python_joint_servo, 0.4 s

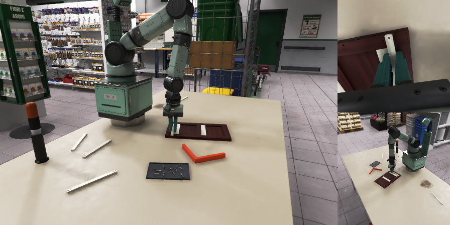R joints -7 53 -13 135 -55 -13 -55, 306 -57 27, 0 0 -100, -95 -30 0, 11. Camera 700 -980 450, -39 86 -32, 91 41 0
arm.servo_j([-0.127, 0.924, -0.226, 2.361, -0.952, -0.220, -0.953])
arm.gripper.move(0.011)

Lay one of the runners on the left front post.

arm.servo_j([-0.128, 0.927, -0.226, 2.360, -0.951, -0.223, -0.954])
arm.gripper.move(0.026)
